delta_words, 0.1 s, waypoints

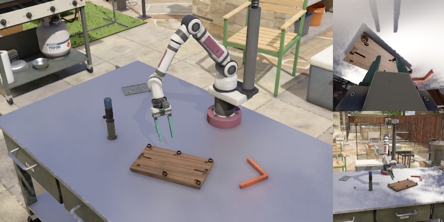R -31 1031 1466, 17 92 -35, 95 -6 31, 44. Camera 1114, -2 52 85, 100 3 0

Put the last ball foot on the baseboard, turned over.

R left 65 up 12 away 65 tipnear 8 cw 19 tipright 5
